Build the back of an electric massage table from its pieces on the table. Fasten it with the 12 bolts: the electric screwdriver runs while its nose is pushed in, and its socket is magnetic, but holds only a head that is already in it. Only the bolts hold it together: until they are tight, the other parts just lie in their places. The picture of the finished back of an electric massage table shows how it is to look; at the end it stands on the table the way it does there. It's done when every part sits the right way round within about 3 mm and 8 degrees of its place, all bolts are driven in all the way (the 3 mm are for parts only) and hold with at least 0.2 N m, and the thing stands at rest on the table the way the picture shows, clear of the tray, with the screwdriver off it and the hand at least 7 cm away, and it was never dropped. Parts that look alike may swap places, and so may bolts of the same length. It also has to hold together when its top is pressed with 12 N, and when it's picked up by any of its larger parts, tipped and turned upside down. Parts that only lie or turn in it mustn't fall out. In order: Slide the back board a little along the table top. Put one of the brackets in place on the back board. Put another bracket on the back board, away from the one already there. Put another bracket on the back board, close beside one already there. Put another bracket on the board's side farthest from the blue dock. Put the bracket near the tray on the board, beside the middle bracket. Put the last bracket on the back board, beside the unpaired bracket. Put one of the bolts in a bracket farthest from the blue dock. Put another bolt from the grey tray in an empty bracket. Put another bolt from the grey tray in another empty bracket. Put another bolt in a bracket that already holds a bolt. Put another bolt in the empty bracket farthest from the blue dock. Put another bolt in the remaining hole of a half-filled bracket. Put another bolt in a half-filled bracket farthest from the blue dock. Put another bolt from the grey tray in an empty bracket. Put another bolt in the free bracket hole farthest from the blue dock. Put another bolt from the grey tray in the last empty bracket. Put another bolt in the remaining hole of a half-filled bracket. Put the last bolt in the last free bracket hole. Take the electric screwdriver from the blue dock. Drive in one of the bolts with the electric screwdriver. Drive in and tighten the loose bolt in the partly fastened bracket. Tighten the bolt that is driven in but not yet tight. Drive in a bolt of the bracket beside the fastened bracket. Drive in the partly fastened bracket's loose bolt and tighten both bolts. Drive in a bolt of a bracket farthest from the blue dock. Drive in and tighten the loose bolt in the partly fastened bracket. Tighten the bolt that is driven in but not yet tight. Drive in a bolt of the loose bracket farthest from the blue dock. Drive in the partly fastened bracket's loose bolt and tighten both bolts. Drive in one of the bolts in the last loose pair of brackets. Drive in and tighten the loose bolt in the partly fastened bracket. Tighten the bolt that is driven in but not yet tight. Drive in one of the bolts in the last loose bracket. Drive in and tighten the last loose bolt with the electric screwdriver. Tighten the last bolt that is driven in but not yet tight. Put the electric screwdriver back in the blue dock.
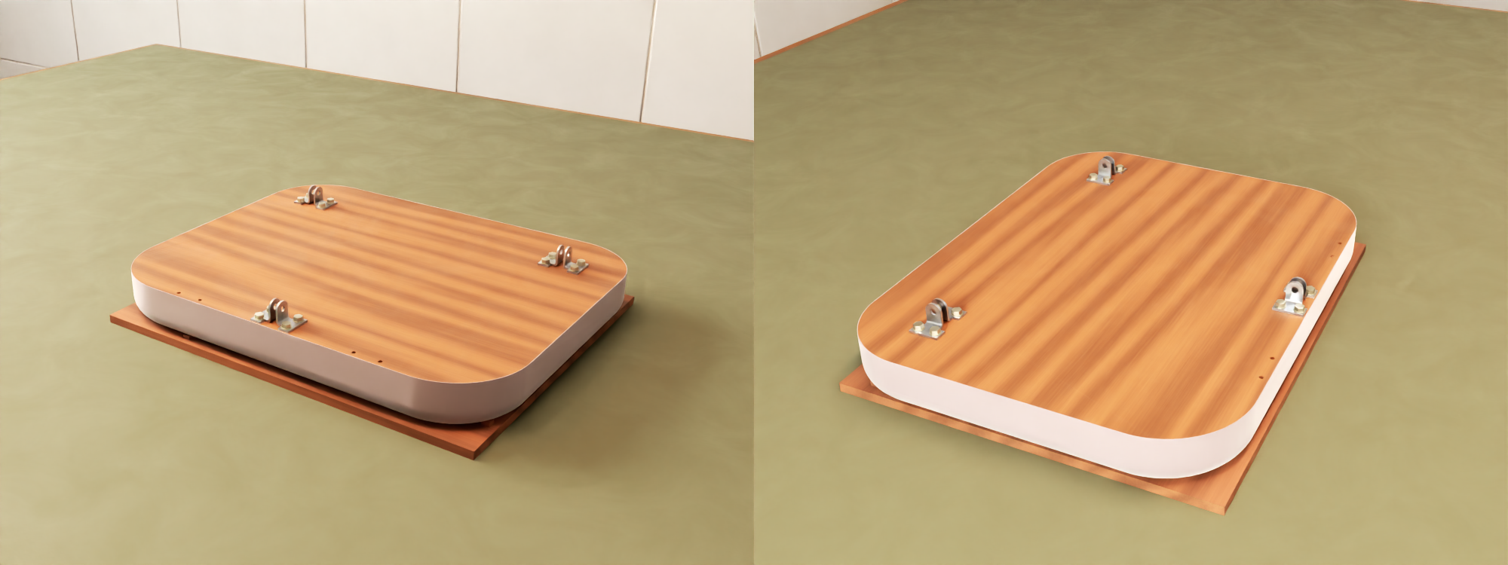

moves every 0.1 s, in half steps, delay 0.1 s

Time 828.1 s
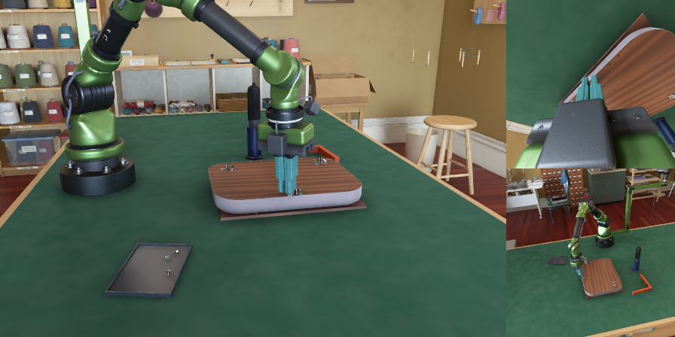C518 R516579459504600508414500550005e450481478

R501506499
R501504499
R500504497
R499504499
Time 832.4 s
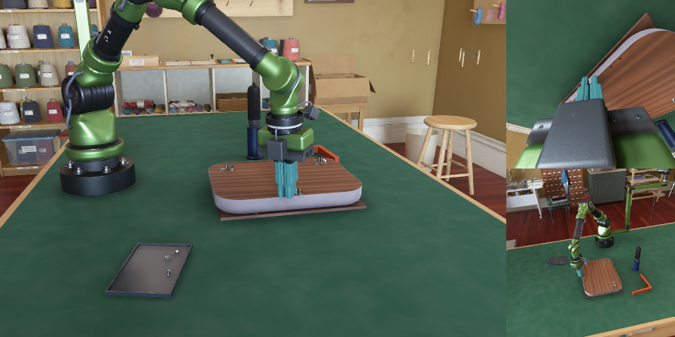C518 R516581459504600508413500550005e451482477

R501504501499500501505
hold
R500502500
hold
hold
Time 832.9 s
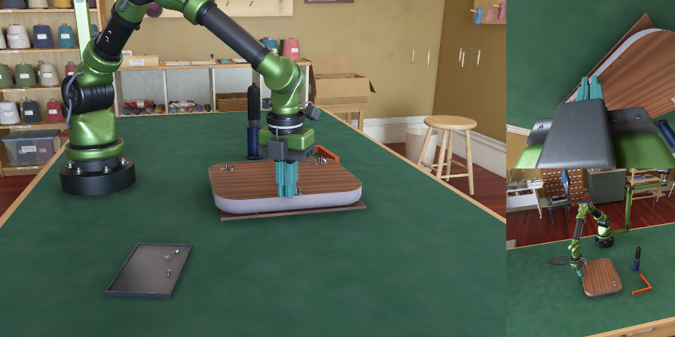C518 R516581459504600508413500550005e451483477

hold
hold
hold
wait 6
R500502500500500500509
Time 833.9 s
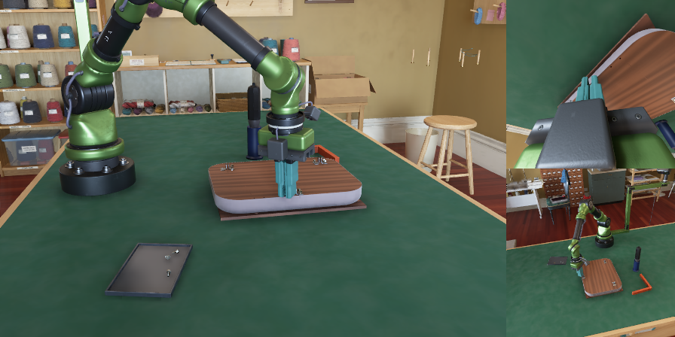C518 R516581459504600508413500550005e451483477

hold
R501500501
hold
hold
hold
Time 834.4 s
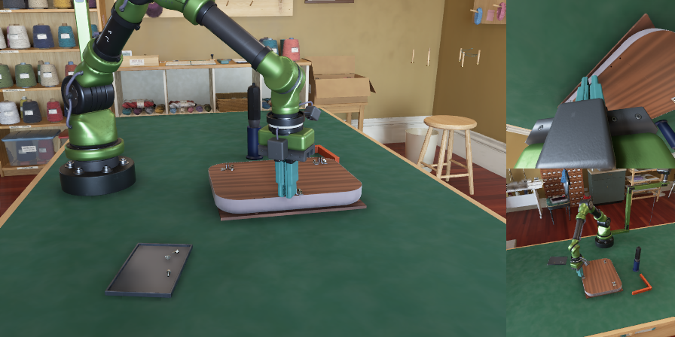C518 R516581459504600508413499550006e451483477

hold
hold
hold
R500500500501500499509
hold
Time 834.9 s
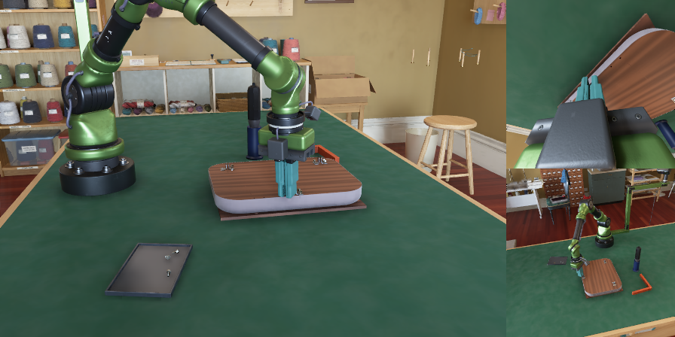C518 R516581459504600508413499550006e451482477

hold
hold
hold
hold
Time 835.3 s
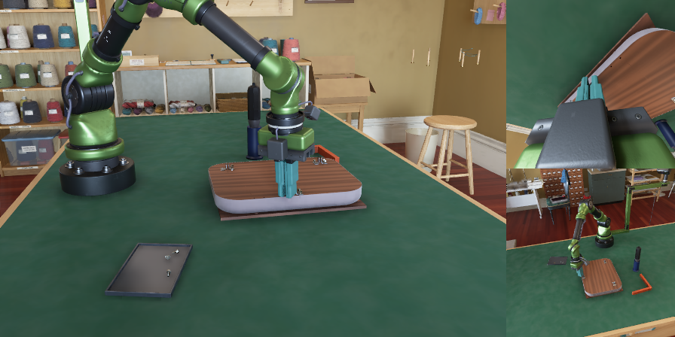C518 R516581459504600508413500550006e451482477

hold
R500500500500500500514
R500500500500500500506
hold
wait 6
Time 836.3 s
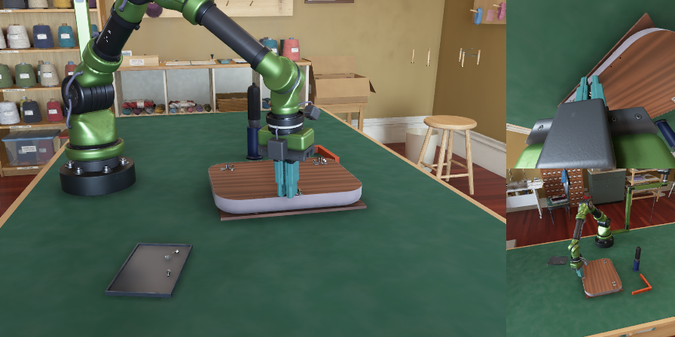C518 R516581459504600508413500550012e451482477

hold
hold
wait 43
R500498500
R500490500
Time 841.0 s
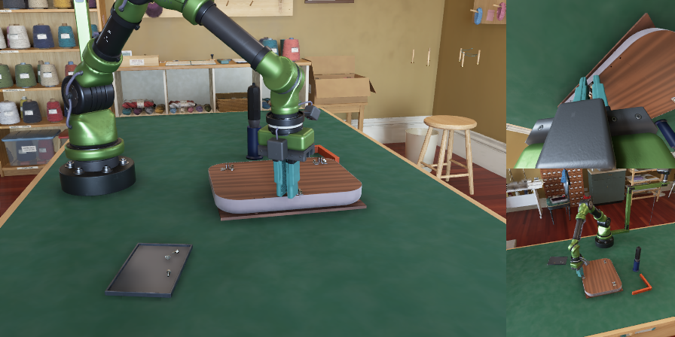C518 R516581459504600508413500550012e451482477

R500478497497502500500
R494464495496506502500
R482456490492512506500
R457458472485526511500
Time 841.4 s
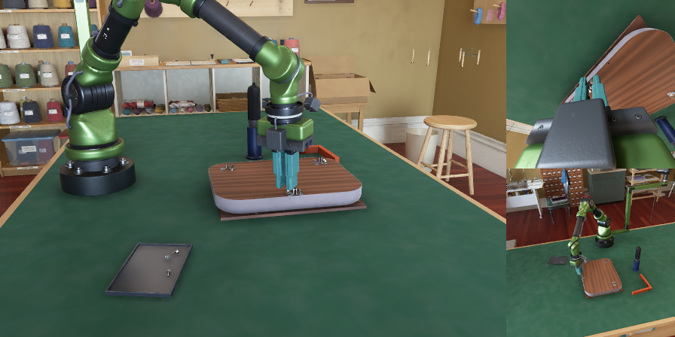C518 R514574458503600504416500554012e449479480

R435466455480538517500
R423476442477540520500e481480518
R420484436477540522500
R416496435481540524500
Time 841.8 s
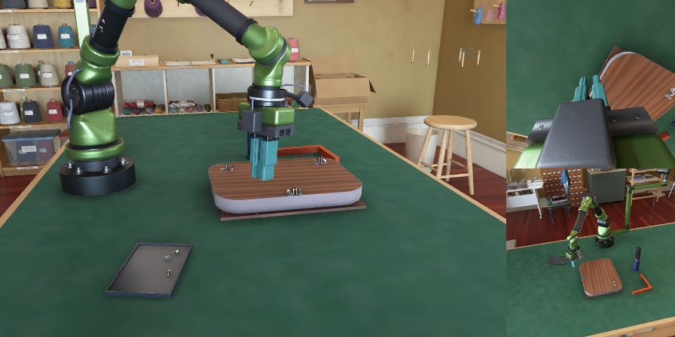C518 R499568447489599490434500576012e445475485

R415504436483540525500
R413512435484540526500
R417518434487540526500
R425526437490538526500
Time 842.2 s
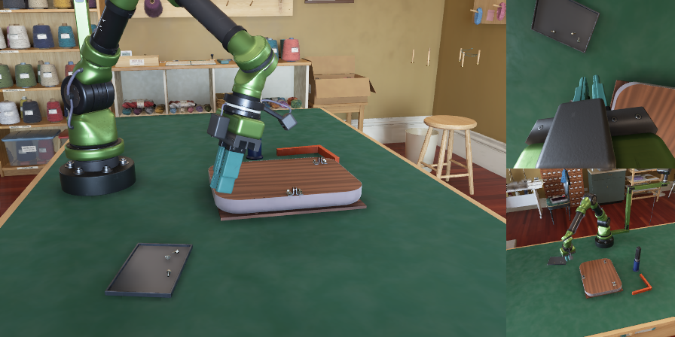C518 R481570433467593486460500592012e447477483

R433532445490534526500e526536465
R444536458493530523500
R456536468494526519500
R468536476497520516500
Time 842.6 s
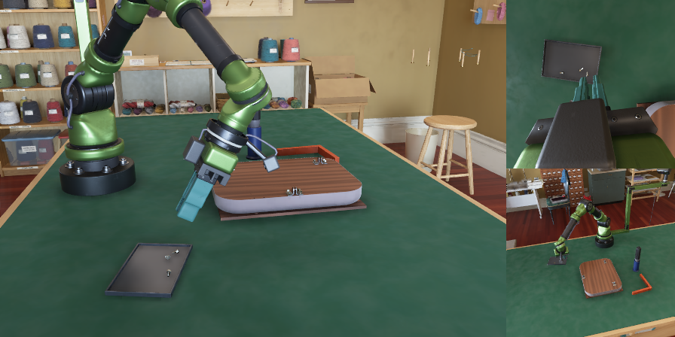C518 R468578423449585491482500598012e453485475

R479534484498516511500
R490530491499510507500
R497522497
R499512499
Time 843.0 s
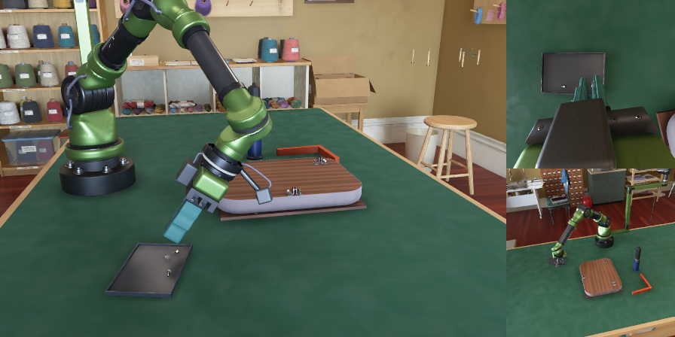C518 R465584421443582495490500600012e457491472

R500504500500500500500
hold
hold
hold
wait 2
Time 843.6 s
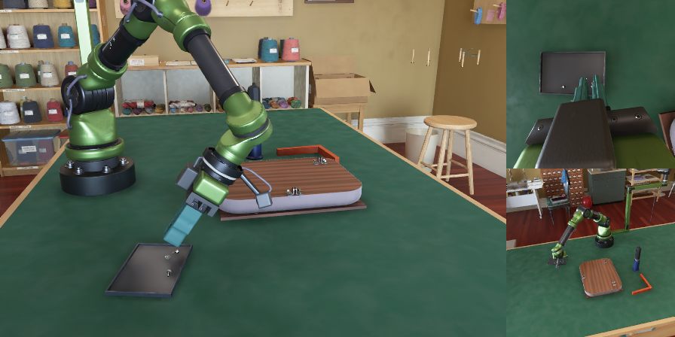C518 R465584421443582495490500600012e457492472

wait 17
R499502501
R499506501
R500508500
R500510500
R497512500
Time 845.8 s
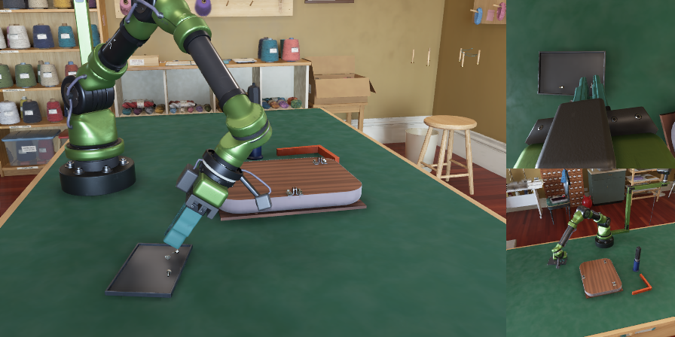C518 R465586421443582495490500600012e457492471

R497512500
R499510501
R500508500
R500508500
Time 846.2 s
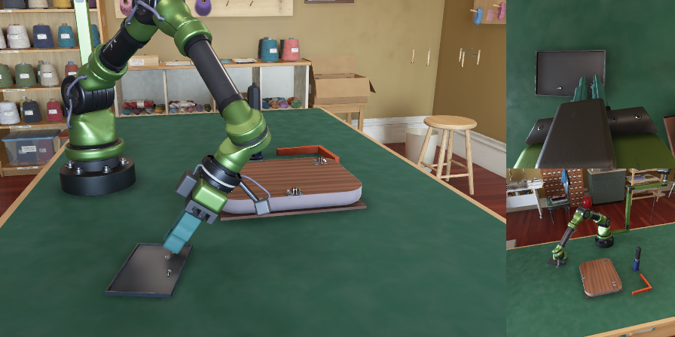C518 R465588421443582495490500600012e458493471

hold
R500502500
R500502500
R500504500
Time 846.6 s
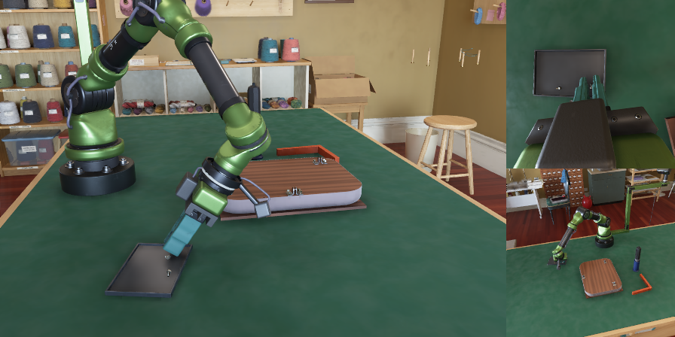C518 R465589421443582495490500600012e458494471

hold
R500502500
R500502500500500500497
hold
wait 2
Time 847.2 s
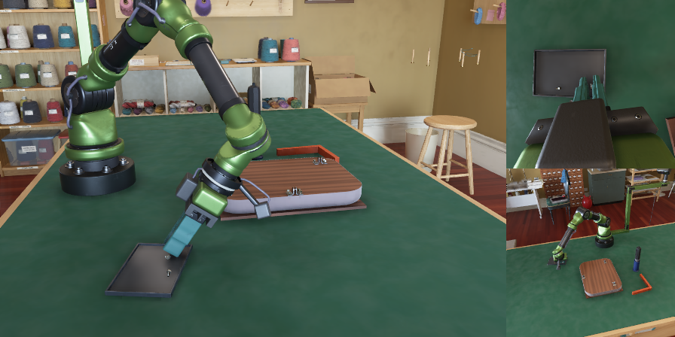C518 R465589421443582494490500600008e458494471

R500502500500500500497
hold
hold
hold
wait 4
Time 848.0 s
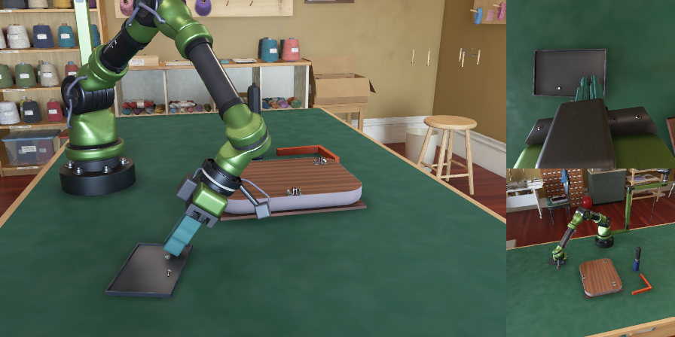C518 R465589421443582494490500600006e458494471

hold
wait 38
R499494501
R499484501
R506470503500492500500
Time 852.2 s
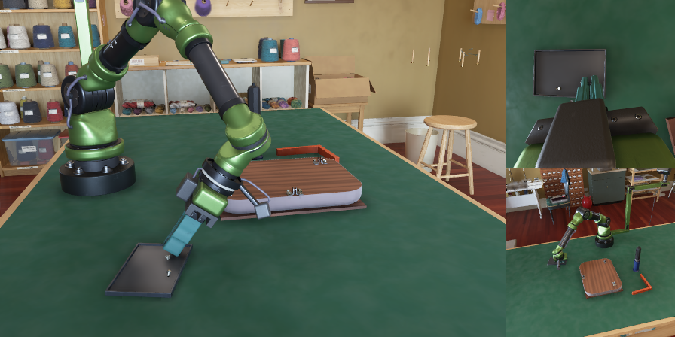C518 R465588421443582494490500600006e458493471

R516460506500482500500
R531454520500466500500
R544454535500450500500
R553458548500438500500e482452556
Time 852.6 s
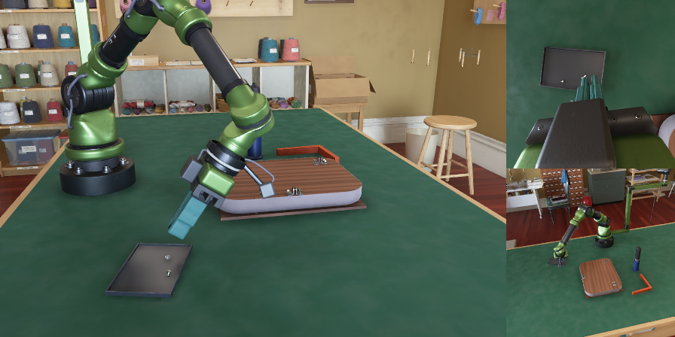C518 R469580424445582484472500596006e456485479

R555462558500436500500
R553468567499438501500
R552476574499438501500
R551482578501440501500
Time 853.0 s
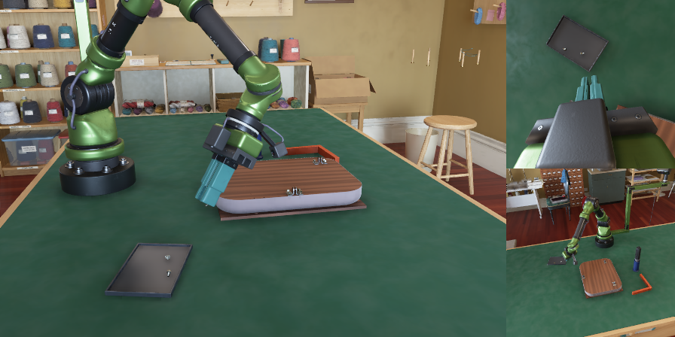C518 R481572437458582460431500573006e451476492

R548486578501440501500
R544488580500442500500
R544490583500442500500
R541494586500442500500
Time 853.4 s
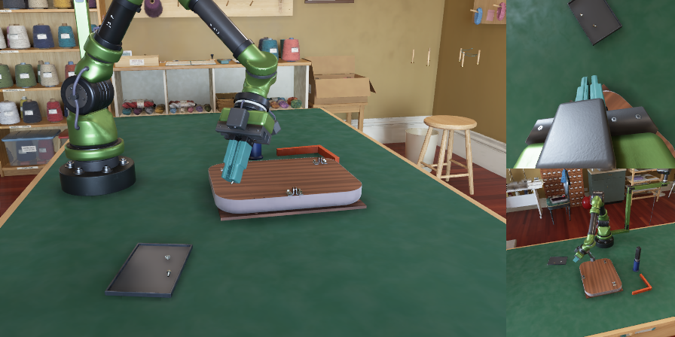C518 R490569452476582447409500541006e447472499

R539496589501442499500
R534500590501444499500
R532502590500444500500e477488517
R529508593501444501500
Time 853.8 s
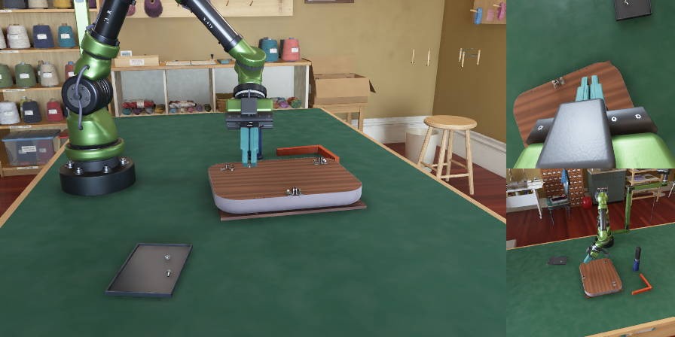C518 R499569473504582443400500493006e440467507

R528514595501444501500
R519518590500450500500
R510520579500456500500
R503520565500468500500
